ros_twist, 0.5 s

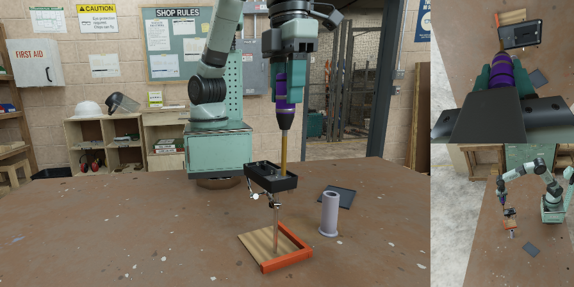R 487 97 368, -1 0 -100, -96 -27 0, 36. Camera 917 -73 391, -97 7 -24, 8 100 -4

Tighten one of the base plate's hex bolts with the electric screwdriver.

twist: {linear: {x: 0.001, y: -0.001, z: -0.014}, angular: {x: 0.00, y: 0.00, z: 0.00}}
gripper: {position: 0.026}
